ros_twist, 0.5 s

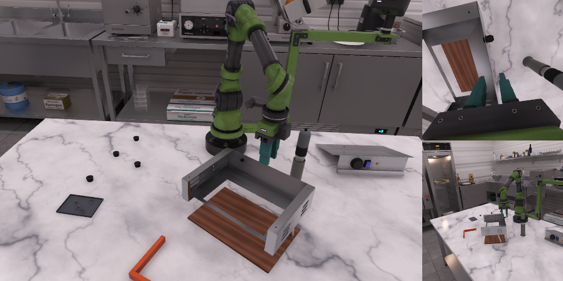R 327 118 189, -1 0 -100, -81 59 0, 30. Camera 1017 -8 666, -85 -4 -53, -6 100 2

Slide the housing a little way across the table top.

twist: {linear: {x: 0.003, y: 0.003, z: -0.034}, angular: {x: 0.00, y: 0.00, z: 0.00}}
gripper: {position: 0.030}
